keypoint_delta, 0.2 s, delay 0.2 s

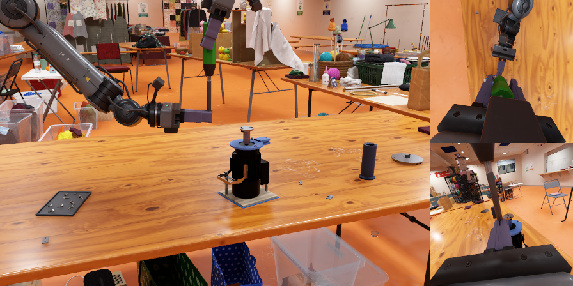R -21 251 1083, 100 6 5, 5 0 -100, 1. L -20 62 1082, -36 93 -3, -9 0 100, 37. Base. Camera 1236, 0 29 96, 100 1 0

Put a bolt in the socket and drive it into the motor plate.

R500500500500500495499500504 L500501500501500490499500510 B500500500
